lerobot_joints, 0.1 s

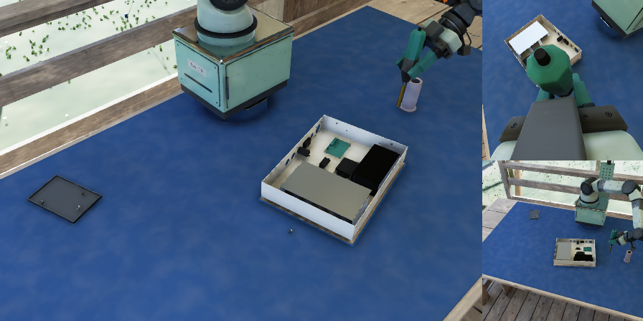R joints -66 68 -46 71 11 92 133, 394 220 209, -24 -71 -66, -95 32 0, 38. Camera 876 -760 830, -55 49 -68, 67 74 0
{"j1.pos": -65.8, "j2.pos": 68.2, "j3.pos": -46.3, "j4.pos": 70.6, "j5.pos": 10.9, "j6.pos": 92.2, "j7.pos": 132.8, "grip.pos": 41}

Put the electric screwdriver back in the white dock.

{"j1.pos": -69.7, "j2.pos": 68.1, "j3.pos": -45.4, "j4.pos": 67.7, "j5.pos": 7.9, "j6.pos": 92.0, "j7.pos": 130.4, "grip.pos": 30}
